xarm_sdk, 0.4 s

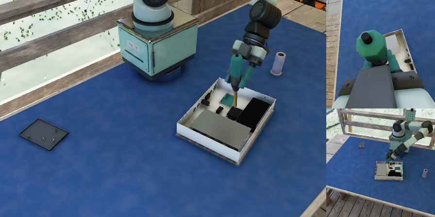R 428 -53 206, 13 -63 -76, -99 -14 -6, 38. Camera 876 -760 830, -55 49 -68, 67 74 0
arm.set_servo_cartesian([428.0, -53.5, 205.7, -175.7, -40.0, -85.0])
arm.set_gripper_position(347)

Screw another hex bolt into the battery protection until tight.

arm.set_servo_cartesian([420.8, 26.8, 180.7, -179.0, -47.0, -76.7])
arm.set_gripper_position(256)
